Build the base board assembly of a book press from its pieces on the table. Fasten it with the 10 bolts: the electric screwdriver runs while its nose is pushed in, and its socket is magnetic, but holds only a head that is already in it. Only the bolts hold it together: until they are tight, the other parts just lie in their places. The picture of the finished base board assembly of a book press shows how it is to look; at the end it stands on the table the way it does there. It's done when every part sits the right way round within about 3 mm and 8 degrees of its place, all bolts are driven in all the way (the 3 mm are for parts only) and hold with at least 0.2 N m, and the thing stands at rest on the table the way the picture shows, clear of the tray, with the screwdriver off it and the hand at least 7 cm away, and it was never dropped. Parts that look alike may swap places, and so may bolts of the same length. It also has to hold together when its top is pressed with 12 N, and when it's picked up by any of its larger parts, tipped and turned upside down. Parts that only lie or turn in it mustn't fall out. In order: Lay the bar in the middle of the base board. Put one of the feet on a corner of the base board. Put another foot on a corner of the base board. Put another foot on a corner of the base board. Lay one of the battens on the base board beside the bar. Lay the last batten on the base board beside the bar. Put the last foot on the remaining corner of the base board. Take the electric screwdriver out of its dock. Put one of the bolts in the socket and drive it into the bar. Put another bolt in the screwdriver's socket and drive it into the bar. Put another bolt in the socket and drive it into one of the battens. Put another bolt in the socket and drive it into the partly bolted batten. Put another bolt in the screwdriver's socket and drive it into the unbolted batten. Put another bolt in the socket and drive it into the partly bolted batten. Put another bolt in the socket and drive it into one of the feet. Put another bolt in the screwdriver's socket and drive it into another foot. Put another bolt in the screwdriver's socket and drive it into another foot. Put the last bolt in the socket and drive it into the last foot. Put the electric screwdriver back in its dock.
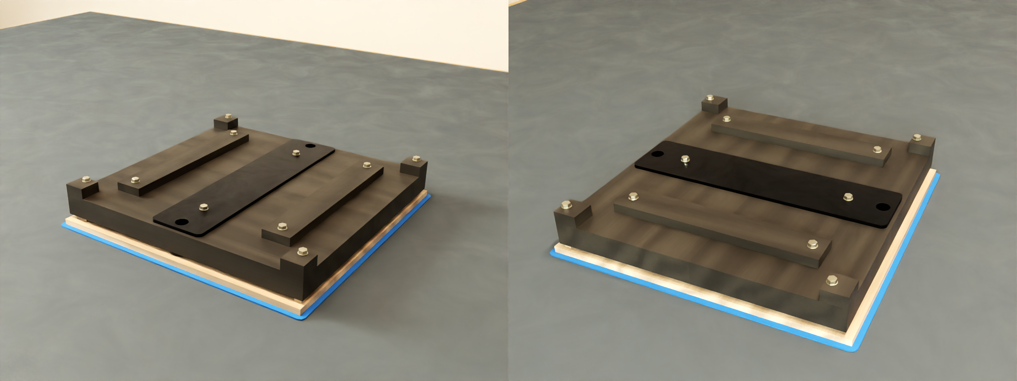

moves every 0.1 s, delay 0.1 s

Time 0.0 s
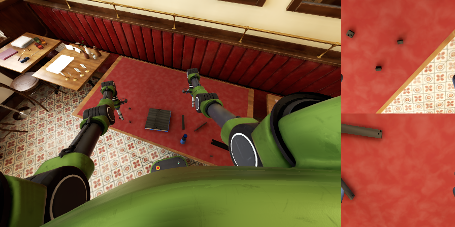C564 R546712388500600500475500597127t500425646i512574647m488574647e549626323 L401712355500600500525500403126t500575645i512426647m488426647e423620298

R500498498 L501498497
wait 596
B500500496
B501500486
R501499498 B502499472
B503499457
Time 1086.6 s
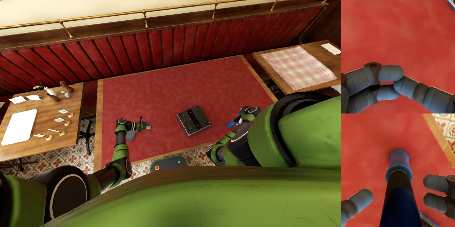C564 R636708339502600501473501404054t500464633i512535635m488535635e566655265 L457730332550577541584469455000t500504629i512497630m488496631e442655245

R500449498
R500454498
R499465498
hold
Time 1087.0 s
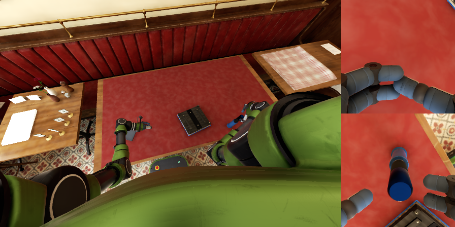C564 R636691339502600501473501404054t500464633i512535635m488535635e567655266 L457730332550577541584469455000t500504629i512497630m488496631e442655245

R499489499
hold
hold
R500499499
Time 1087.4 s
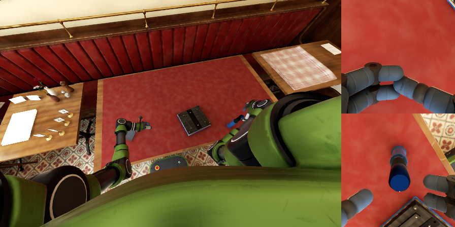C564 R636689339502600500473501404054t500464633i512535635m488535635e568655267 L457730332550577541584469455000t500504629i512497630m488496631e442655245

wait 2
Lt500506501i500495500m500496500
Lt500516502i500484501m500485501
Lt500519500i500477500m500479500
Lt500520500i500480500m500480500
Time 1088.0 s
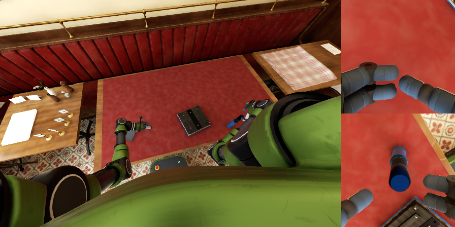C564 R636689339502600500473501404054t500464633i512535635m488535635e568655267 L457730332550577541584469455007t500513630i512489631m488488631e442655245

hold
Lt500507500
hold
hold
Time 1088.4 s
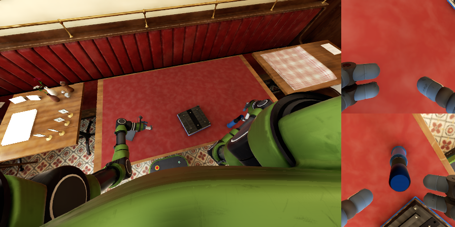C564 R636689339502600500473501404054t500464633i512535635m488535635e568655267 L457730332550577541584469455039t500529630i512472631m488472631e442655245

hold
hold
hold
hold
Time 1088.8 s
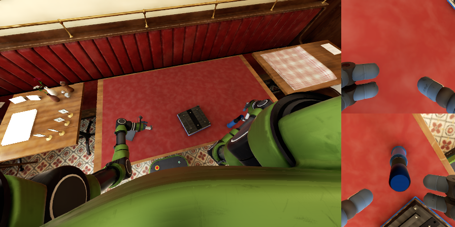C564 R636689339502600500473501404054t500464633i512535635m488535635e568655267 L457730332550577541584469455040t500529630i512472631m488472631e442655245

hold
hold
hold
hold
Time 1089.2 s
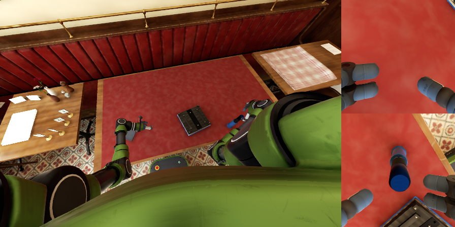C564 R636689339502600500473501404054t500464633i512535635m488535635e568655267 L457730332550577541584469455040t500529630i512472631m488472631e442655245

done
